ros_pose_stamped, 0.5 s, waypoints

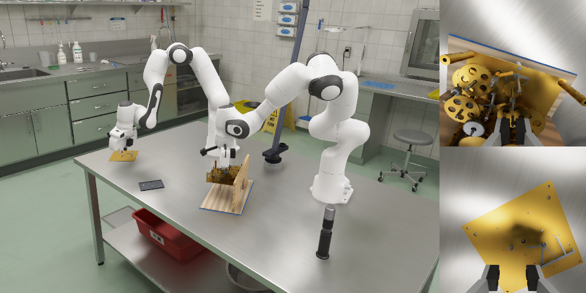R 505 -669 48, 4 -16 -99, -95 -31 1, 31. L 392 -15 140, 2 0 -100, -70 -71 -1, 6. Camera 1508 967 858, -68 -62 -39, -68 73 3
right_pose: {position: {x: 0.5051, y: -0.6694, z: 0.0482}, orientation: {x: 0.807, y: -0.585, z: 0.066, w: 0.054}}
right_gripper: {position: 0.0308}
left_pose: {position: {x: 0.3916, y: -0.0151, z: 0.1401}, orientation: {x: -0.925, y: 0.381, z: -0.008, w: 0.002}}
left_gripper: {position: 0.0063}

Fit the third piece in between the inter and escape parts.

right_pose: {position: {x: 0.5050, y: -0.6695, z: 0.0482}, orientation: {x: 0.806, y: -0.585, z: 0.066, w: 0.054}}
left_pose: {position: {x: 0.3919, y: -0.0151, z: 0.1392}, orientation: {x: -0.803, y: 0.597, z: -0.005, w: 0.002}}
left_gripper: {position: 0.0082}
